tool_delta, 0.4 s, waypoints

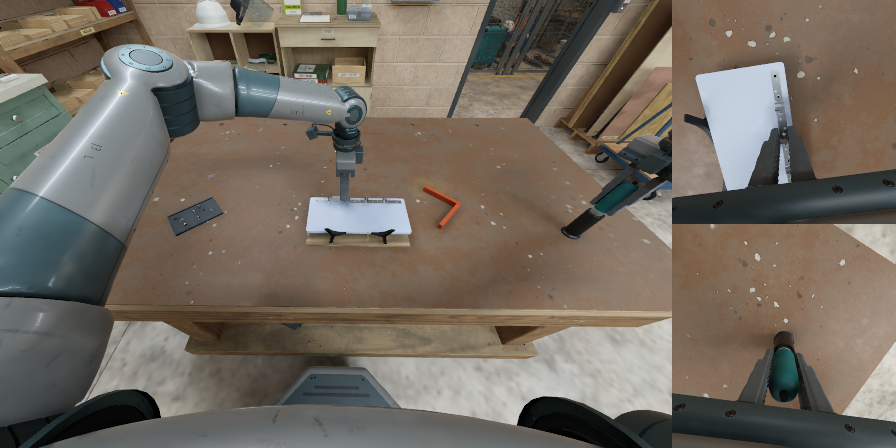R 714 434 423, 0 100 0, 33 0 -95, 32. L 24 481 518, 0 100 0, 2 0 100, 13. Base. Camera 555, 0 77 64, 100 0 0

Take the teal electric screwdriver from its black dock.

R500501501500500500468 L500500510500500500497 B500500500
